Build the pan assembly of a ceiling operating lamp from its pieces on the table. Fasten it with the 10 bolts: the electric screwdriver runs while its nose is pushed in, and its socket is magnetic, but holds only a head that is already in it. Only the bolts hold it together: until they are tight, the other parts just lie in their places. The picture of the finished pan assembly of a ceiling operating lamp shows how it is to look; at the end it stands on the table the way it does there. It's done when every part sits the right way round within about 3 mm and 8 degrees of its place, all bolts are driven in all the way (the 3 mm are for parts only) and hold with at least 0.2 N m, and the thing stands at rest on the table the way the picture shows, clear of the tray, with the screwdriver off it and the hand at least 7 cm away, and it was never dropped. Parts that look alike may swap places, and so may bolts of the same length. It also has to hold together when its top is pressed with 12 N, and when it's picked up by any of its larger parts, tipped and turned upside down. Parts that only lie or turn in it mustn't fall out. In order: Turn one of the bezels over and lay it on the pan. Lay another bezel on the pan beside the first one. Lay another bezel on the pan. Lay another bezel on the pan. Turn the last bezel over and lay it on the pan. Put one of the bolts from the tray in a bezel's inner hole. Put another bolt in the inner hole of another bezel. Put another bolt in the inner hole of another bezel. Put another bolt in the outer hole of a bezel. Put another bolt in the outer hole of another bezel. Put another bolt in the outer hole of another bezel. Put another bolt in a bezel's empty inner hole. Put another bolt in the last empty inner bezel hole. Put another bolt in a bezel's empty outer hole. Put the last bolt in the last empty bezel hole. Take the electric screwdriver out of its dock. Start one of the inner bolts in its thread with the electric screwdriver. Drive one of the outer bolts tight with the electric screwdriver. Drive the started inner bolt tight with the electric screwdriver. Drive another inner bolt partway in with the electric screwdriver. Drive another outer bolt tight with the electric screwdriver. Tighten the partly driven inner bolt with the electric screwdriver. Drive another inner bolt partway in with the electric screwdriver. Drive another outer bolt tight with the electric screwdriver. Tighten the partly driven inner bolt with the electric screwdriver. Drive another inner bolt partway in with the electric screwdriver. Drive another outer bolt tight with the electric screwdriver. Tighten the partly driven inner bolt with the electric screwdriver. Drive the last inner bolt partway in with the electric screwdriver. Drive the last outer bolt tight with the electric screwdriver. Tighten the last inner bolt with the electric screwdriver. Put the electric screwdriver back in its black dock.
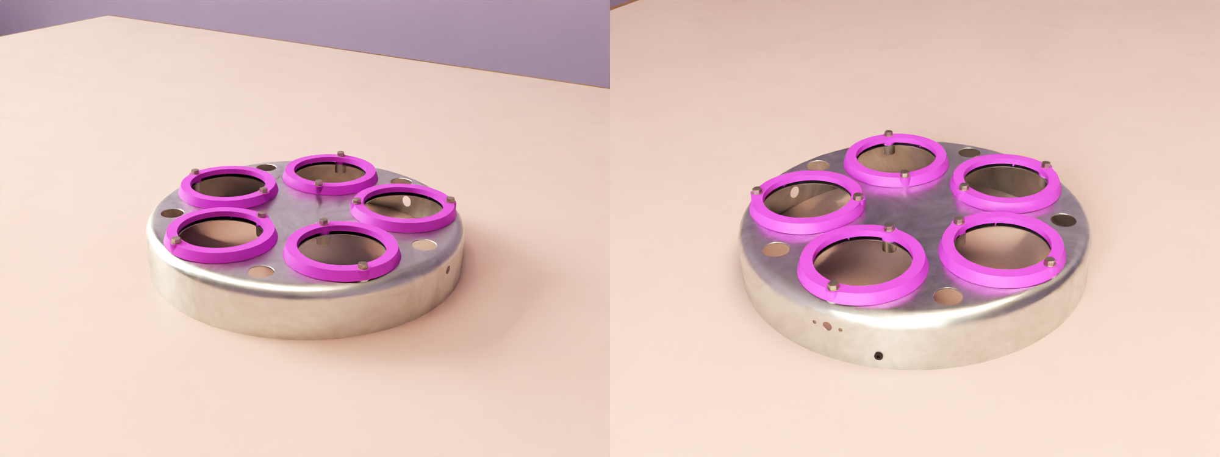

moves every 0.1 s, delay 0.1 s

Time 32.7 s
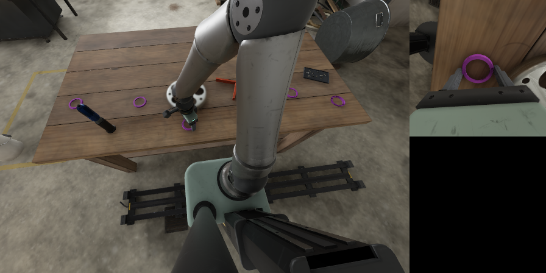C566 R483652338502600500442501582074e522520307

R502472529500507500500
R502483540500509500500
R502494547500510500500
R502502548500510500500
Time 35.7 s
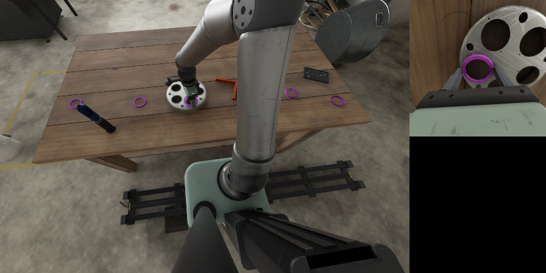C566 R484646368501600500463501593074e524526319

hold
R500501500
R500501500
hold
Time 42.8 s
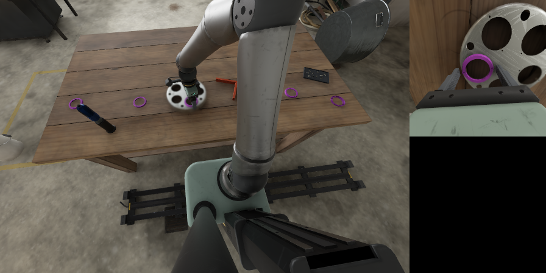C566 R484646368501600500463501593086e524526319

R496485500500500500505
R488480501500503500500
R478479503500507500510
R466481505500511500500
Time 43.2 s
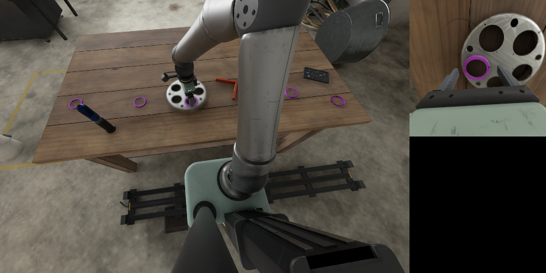C566 R480639369501600500467500594096e524524316

R457484505499514500500
R452490504499515500500
R450496504500515500500
R449499503501516500500
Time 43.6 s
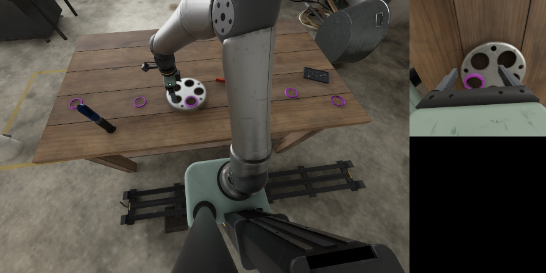C566 R461633370501600499487502599096e516527318

R448499503500516500505
R447499503500516500500
R447501505500516500497
R446504505501515501500
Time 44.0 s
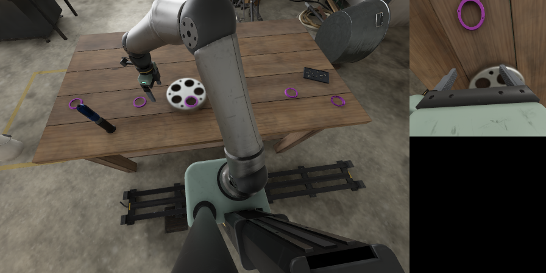C566 R434633372501600498515502599098e498537324

R448508507501515501500
R452513506500514500500
R459520504500513500500
R469523501501510501500
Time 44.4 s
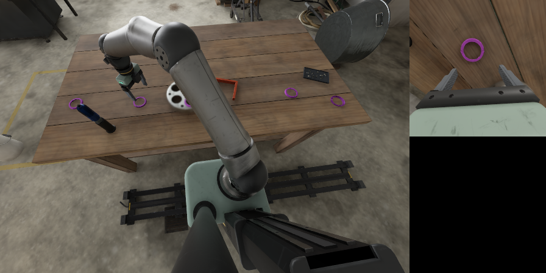C566 R414638374501600498534501594098e485548327

R480522500501506501500
R490516500500503500500
R496510500
R500505500
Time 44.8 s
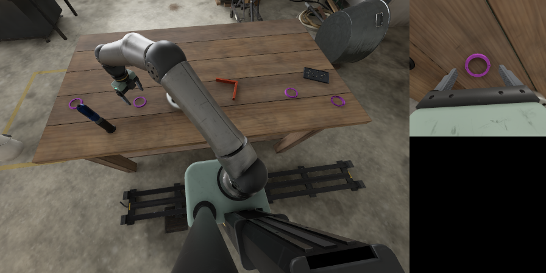C566 R406646374501600499542501591098e477557328

hold
hold
hold
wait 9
R500501500500500500497
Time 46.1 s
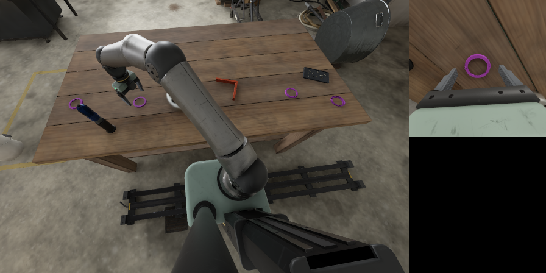C566 R406647374501600499542501591098e477558328

R501503500500499500507
R503506499500499500493
R504512498500499500500
R503516497
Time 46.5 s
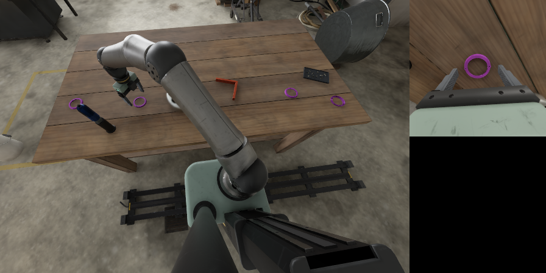C566 R407648374501600499541501591088e477558328

R502517498500499500500
R501513500
R501509500
R500505500
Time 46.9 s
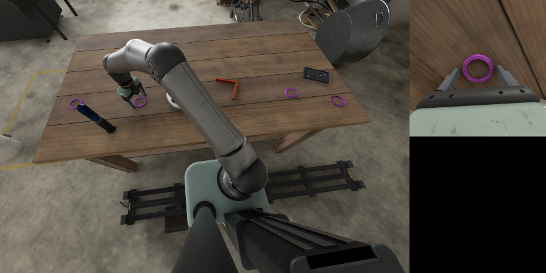C566 R408655373501600499540501592088e476560329

hold
hold
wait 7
R500502500500500500497
hold
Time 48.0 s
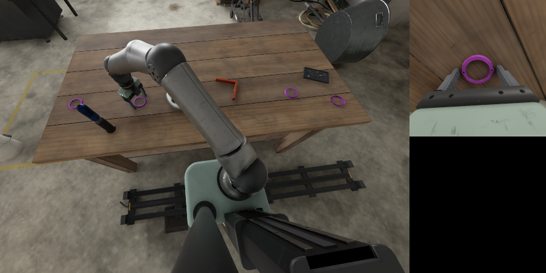C566 R408656373500600499540501592087e476560330

R500502500500500500497
hold
R500502500500500500497
hold
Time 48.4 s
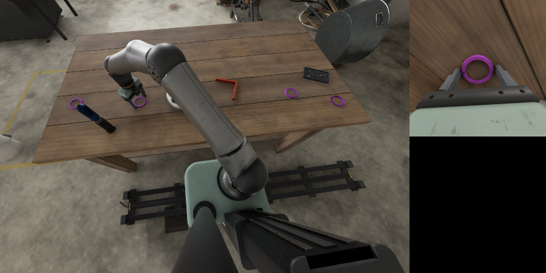C566 R408656373500600499540501592083e476560330

R500502500500500500497
hold
R499502500500500500497
hold
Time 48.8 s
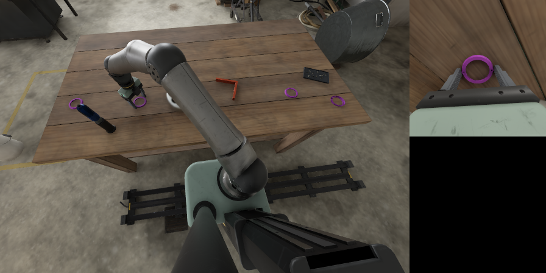C566 R408656373500600499540501592078e476560330

R500502500500500500497
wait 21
R500500499
R501497499
R506488499500501500500
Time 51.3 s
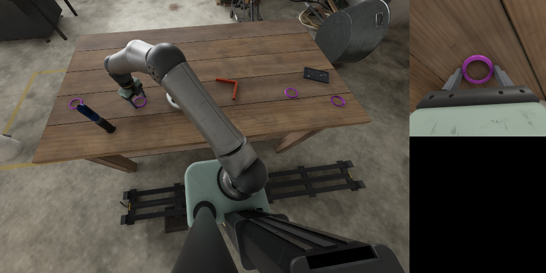C566 R408655373500600498540501592074e476560329

R513478500500503500500
R522470500500505500500
R530469500500506500500
R538476499500508500500
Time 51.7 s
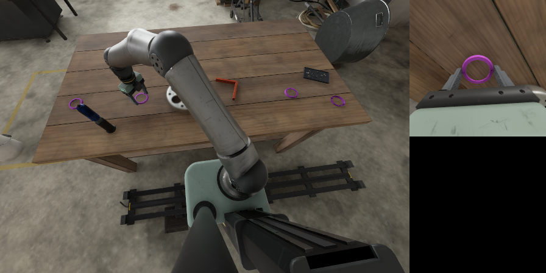C566 R417644373500600499546501589074e484548326

R544485497500509500500
R548492498500510500500
R550496499500511500500
R550500498499511499500
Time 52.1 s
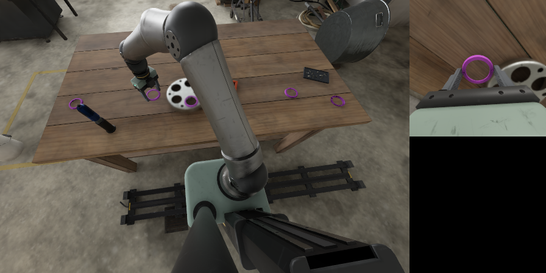C566 R435639372499600499557501582074e494538323

R549501497499510499500
R545504498500509500500
R539506499500508500500
R527510499500506499500
